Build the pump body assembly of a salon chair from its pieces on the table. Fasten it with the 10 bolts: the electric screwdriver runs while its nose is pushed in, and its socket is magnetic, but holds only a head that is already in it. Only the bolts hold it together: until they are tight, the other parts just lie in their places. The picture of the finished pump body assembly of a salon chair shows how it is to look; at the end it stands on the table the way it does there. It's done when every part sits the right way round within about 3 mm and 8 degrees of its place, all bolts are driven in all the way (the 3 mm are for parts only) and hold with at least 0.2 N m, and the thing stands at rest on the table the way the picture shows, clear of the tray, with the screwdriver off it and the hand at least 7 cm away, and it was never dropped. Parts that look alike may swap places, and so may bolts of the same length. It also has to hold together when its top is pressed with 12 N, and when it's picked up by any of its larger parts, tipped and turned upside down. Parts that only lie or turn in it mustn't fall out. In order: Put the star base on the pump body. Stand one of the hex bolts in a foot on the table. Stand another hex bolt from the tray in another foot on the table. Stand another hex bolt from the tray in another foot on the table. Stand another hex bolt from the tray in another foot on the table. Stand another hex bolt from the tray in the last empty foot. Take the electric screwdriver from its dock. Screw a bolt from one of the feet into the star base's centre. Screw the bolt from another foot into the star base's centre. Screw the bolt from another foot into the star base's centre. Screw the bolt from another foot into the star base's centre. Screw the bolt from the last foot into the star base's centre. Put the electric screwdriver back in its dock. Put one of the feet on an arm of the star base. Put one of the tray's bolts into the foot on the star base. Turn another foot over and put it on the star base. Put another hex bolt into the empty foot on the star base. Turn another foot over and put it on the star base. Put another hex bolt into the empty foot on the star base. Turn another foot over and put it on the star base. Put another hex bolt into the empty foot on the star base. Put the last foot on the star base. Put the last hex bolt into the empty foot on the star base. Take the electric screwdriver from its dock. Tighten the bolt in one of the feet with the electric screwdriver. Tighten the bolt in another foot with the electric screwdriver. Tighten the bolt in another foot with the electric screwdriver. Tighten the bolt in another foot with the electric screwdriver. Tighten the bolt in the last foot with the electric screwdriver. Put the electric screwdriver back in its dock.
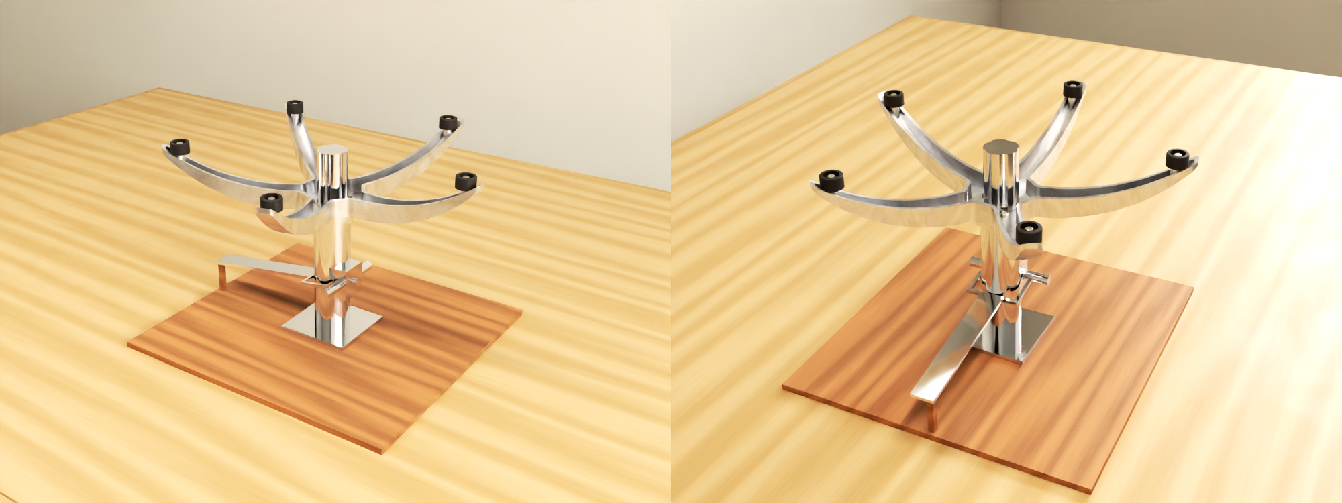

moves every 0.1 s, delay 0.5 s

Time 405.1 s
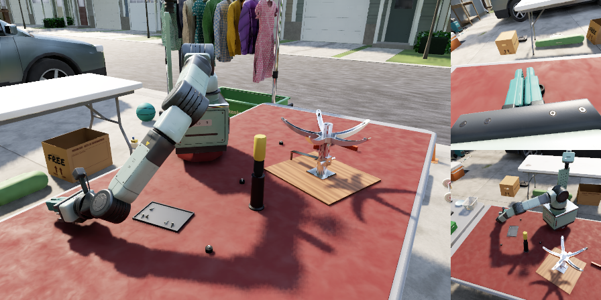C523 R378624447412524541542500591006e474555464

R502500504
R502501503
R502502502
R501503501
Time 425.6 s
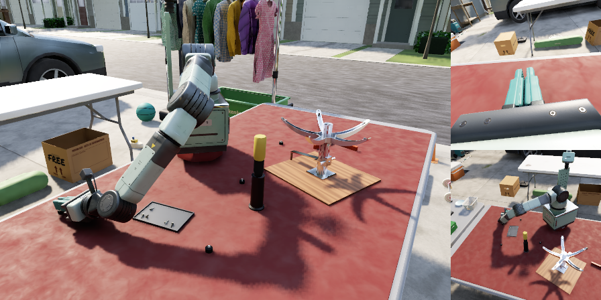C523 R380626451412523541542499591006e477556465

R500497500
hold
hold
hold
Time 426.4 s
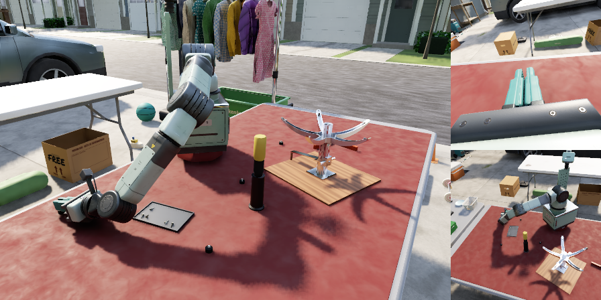C523 R380627451412523541542499591006e477556465

R500501501
hold
R501502501
hold
R501501500
hold
R501501499
R500501499
hold
R499500500
R499500500
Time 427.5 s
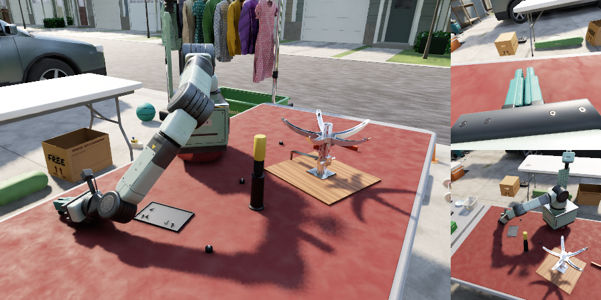C523 R380627451412522541542499591006e477556465

R500500501
hold
hold
hold
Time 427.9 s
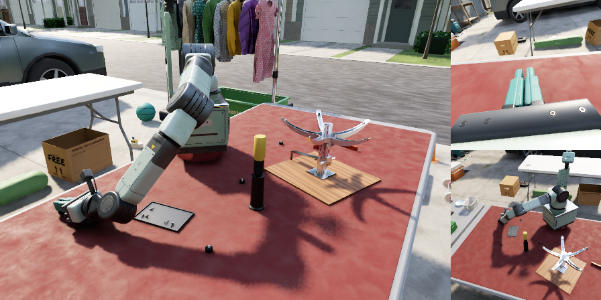C523 R380627451412523541542499591006e476556465

hold
hold
R500501500
hold
R500502500
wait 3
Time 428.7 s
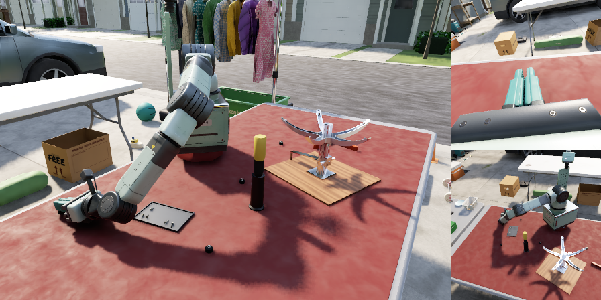C523 R380627451412523541542499591006e477556465

hold
hold
R500500500500500500514
R500500500500500500508
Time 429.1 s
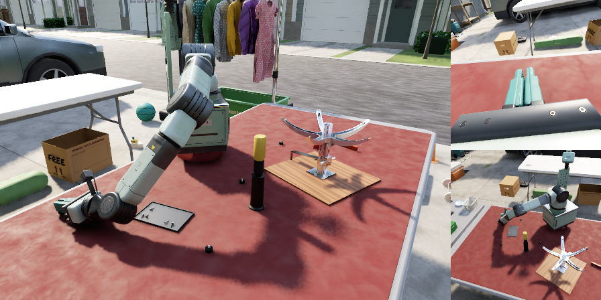C523 R380628451412523541542499591006e476557465

hold
hold
hold
hold
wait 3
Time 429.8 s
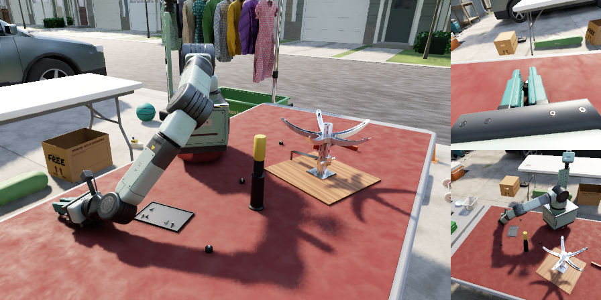C523 R380628451412523541542499591014e476557465

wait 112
R500498500
R500494500
R501490500
R506486500500499498500
R513484499499498496540
R523483499499498494540
R532482501499497492540
R540482502499496489540
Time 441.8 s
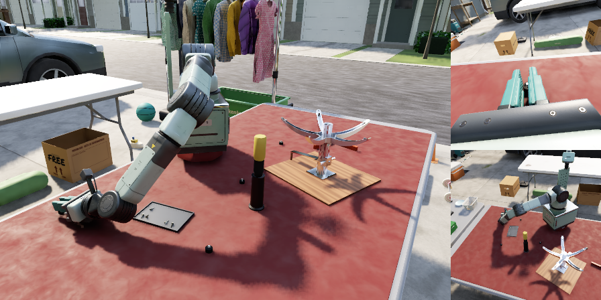C523 R380626451412523541542499591014e477556465

R547482503498495487532
R550482504498495486500
R550482505498495486500
R551481504498495486500
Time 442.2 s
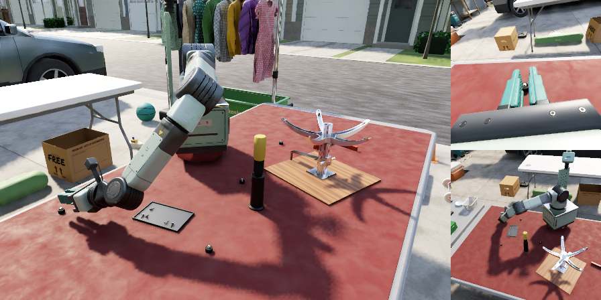C523 R387619451412529539540497592022e483547464

R549482503499496487500
R548481502499496487500
R549481502498495486500
R550480503498495486500
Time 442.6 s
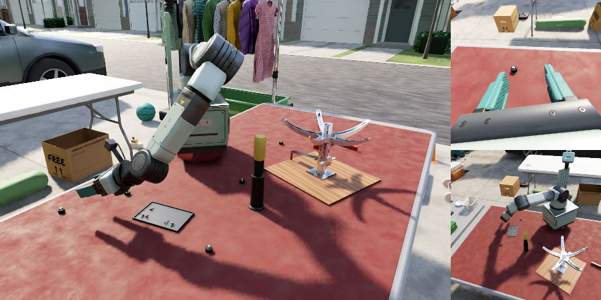C523 R406612453417545531531493595061e496526466

R552480503498495486500
R552480503498495486500
R552481503498495486500
R552481502499495486500
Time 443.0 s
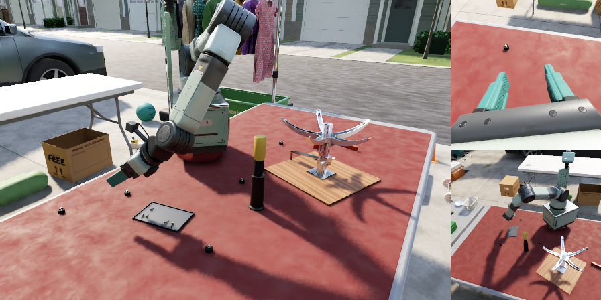C523 R426604455425561524523490597061e503505474

R550481501499496486500
R551481501498496486500
R552481501498495486500
R553481501499495486500
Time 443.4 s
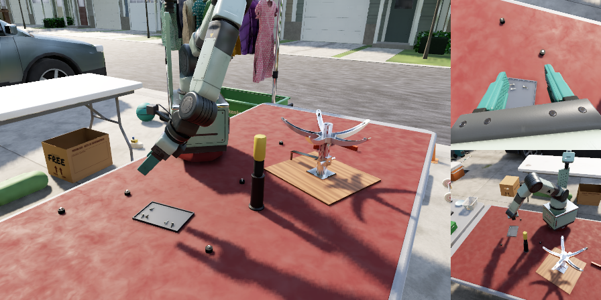C523 R448596456437576516513489599061e505486486

R552480502499495486500
R552479503498495486500
R552479503498495486500
R551480504498495487500
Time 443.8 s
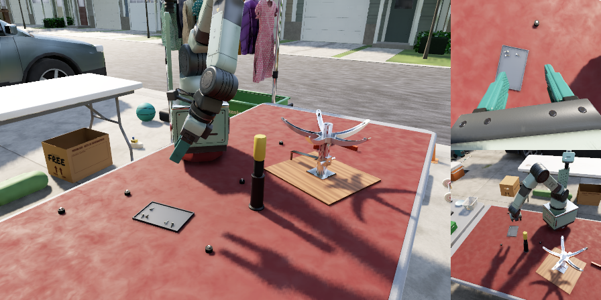C523 R469588457452587510504490599061e502472497

R551480504498495486500
R551479504499495486500
R547482502499495487500
R541488502499496488500
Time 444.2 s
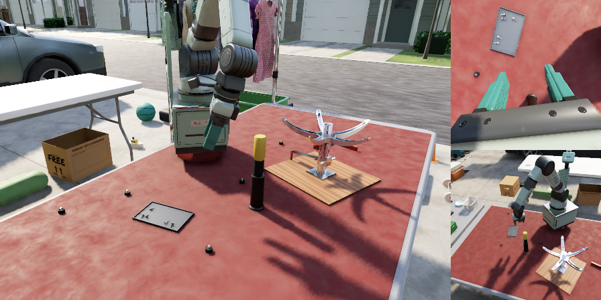C523 R491580459469595505494493600061e499463508

R532495502499497491500
R523503501499498494500
R513508500499498496500
R505510500
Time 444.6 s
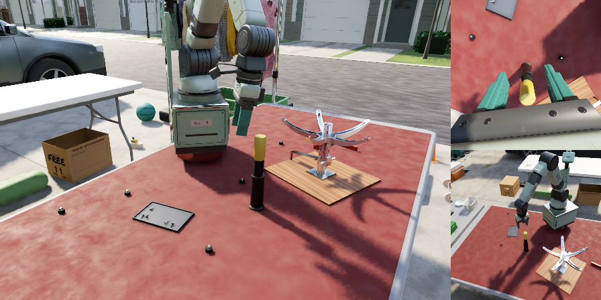C523 R512571460487599502486497599061e496459515

R501508500
hold
R500501500
hold
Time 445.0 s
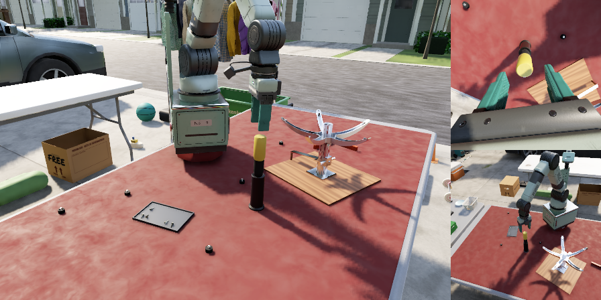C523 R524570461499600500481500598061e496458517

hold
hold
hold
hold
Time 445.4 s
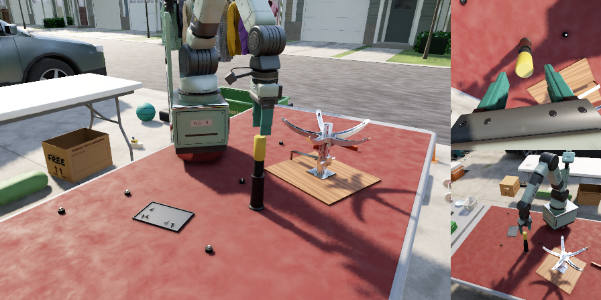C523 R525572461500600499480501598061e497459515

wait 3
R500500500500500500496
R500503499
R500507499
R499511499
R500514500500500500494
R500518500
R500521500
R499524500
R498524499
